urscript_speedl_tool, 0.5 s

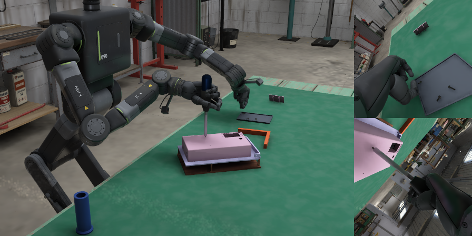R 125 499 1367, 51 13 -85, 84 15 52, 0, tips 16 47 122, 23 58 124, 6 53 124, -10 37 75, -22 36 73. L 301 684 1855, 3 100 8, -38 9 -92, 2, tips 18 -35 106, 18 -60 108, 7 -43 74, -10 -40 66, -21 -39 59. Base. Camera 719, 0 37 93, 100 1 0

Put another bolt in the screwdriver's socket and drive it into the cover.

speedl(in_tool([0.007, 0.002, 0.002, 0.00, 0.00, 0.00]), a=5) # right
rq_move(254) # right
set_thumb([0.000, 0.000, 0.000]) # right
set_index([0.000, 0.000, 0.000]) # right
set_middle([0.000, 0.000, 0.000]) # right
set_ring([0.000, 0.000, 0.000]) # right
set_little([0.000, 0.000, 0.000]) # right
speedl(in_tool([0.000, 0.001, 0.000, 0.00, 0.00, 0.00]), a=5) # left
rq_move(249) # left
set_thumb([0.000, 0.000, 0.000]) # left
set_index([0.000, 0.000, 0.000]) # left
set_middle([0.000, 0.000, 0.000]) # left
set_ring([0.000, 0.000, 0.000]) # left
set_little([0.000, 0.000, 0.000]) # left
set_base([0.000, 0.000, 0.000])
